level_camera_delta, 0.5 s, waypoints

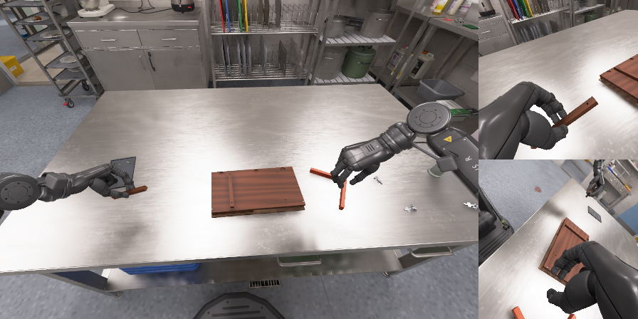R 306 451 324, -2 100 0, -100 -2 -9, 22, tips 15 28 124, 24 65 125, 6 66 125, -10 41 66, -21 39 59. L -323 482 312, 47 88 0, -13 8 -99, 7, tips 15 -36 124, 23 -59 125, 6 -58 126, -10 -43 56, -22 -42 51. Base. Camera 604, 0 74 67, 100 0 0

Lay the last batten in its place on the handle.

R501501501500500500499t500500500i500500500m500500500r500500500l500500500 L694472541506544475493t500489497i499503498m500506497r500501500l500500500 B500500500
